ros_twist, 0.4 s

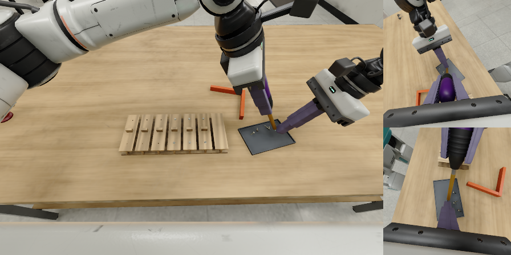R 403 -266 43, 0 40 -92, 100 0 0, 0. L 403 -176 151, 1 -54 -84, -97 21 -14, 31. Base. Camera 142 0 420, 58 0 -82, 0 -100 0

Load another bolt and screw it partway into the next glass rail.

right_twist: {linear: {x: 0.009, y: 0.004, z: 0.004}, angular: {x: -0.15, y: -0.19, z: 0.45}}
right_gripper: {position: 0.006}
left_twist: {linear: {x: -0.003, y: 0.034, z: 0.033}, angular: {x: -0.01, y: 0.07, z: 0.09}}
left_gripper: {position: 0.000}
cmd_vel: {linear: {x: 0.000, y: 0.000}, angular: {z: 0.000}}
